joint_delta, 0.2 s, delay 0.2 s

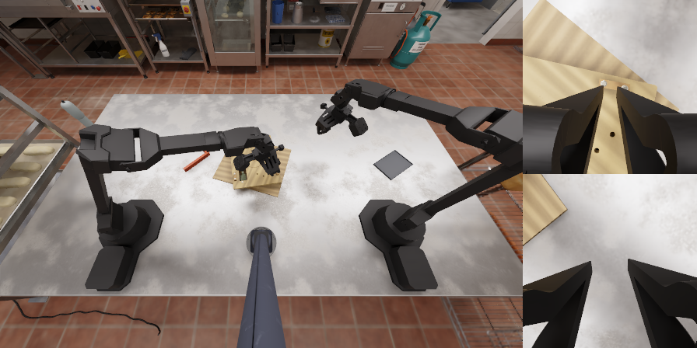R joints 34 5 101 1 65 -7, 398 -241 901, 14 11 -98, 64 -76 0, 30. L joints 68 30 76 -1 53 -4, 273 -50 848, 15 -33 -93, -95 -32 -4, 11. Head 0 60. Camera -93 0 1412, 50 0 -87, 0 -100 0

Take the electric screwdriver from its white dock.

L440483516432557448500
